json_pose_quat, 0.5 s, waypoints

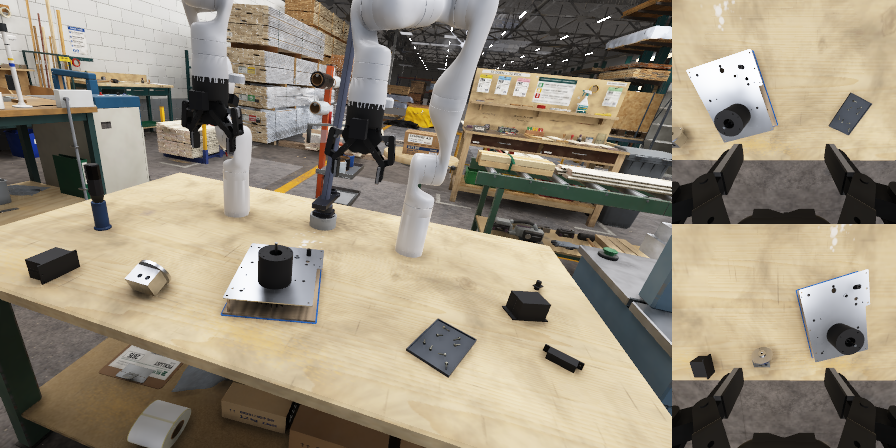R 432 -157 336, 0 0 -100, 0 100 0, 85. L 419 189 324, 0 0 -100, 0 100 0, 85. Camera 1110 328 501, -89 -22 -39, -28 95 10
{"right": {"position": [0.432, -0.157, 0.336], "rotation": [0.001, 0.000, -1.000, 0.001], "gripper": 0.085}, "left": {"position": [0.419, 0.189, 0.324], "rotation": [0.001, 0.000, 1.000, -0.001], "gripper": 0.085}}

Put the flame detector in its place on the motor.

{"left": {"position": [0.413, 0.200, 0.319], "rotation": [0.001, -0.042, 0.999, -0.001], "gripper": 0.049}}
